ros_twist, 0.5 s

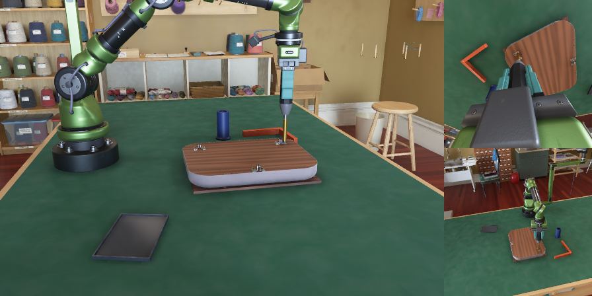R 533 -76 179, 0 0 -100, -25 -97 0, 32. Camera 200 -1078 375, 15 94 -32, 99 -16 -1

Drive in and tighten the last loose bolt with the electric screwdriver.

twist: {linear: {x: 0.000, y: 0.000, z: -0.005}, angular: {x: 0.00, y: 0.00, z: 0.00}}
gripper: {position: 0.001}
